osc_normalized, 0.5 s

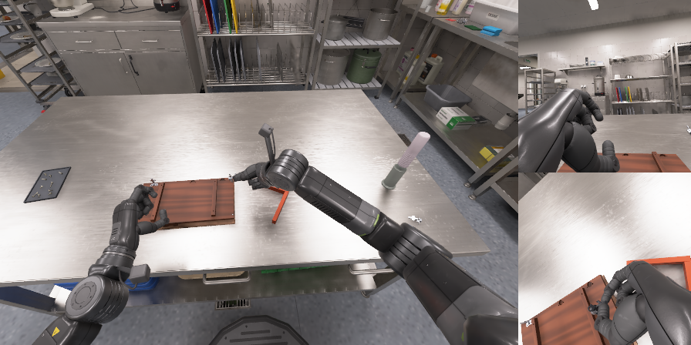R 518 37 117, 13 86 -50, 71 -43 -55, 0, tips 18 37 106, 20 52 107, 7 45 63, -10 43 56, -22 42 51. L 418 221 152, 78 -41 -48, -62 -36 -69, 19, tips 17 -23 106, 17 -71 108, 7 -43 75, -10 -40 66, -22 -39 60. Base. Camera 100 -4 602, 67 -5 -74, -6 -100 0

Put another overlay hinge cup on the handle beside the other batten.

[-0.004, 0.003, 0.002, 0.000, 0.000, 0.000, 1.00, 0.000, 0.000, 0.000, 0.000, 0.000, 0.000, 0.000, 0.000, 0.000, 0.000, 0.000, 0.000, 0.000, 0.000, 0.000, -0.005, 0.004, 0.000, 0.000, 0.000, 0.000, 0.60, 0.000, 0.000, 0.000, 0.000, 0.000, 0.000, 0.000, 0.000, 0.000, 0.000, 0.000, 0.000, 0.000, 0.000, 0.000, 0.006, 0.606, 0.006]
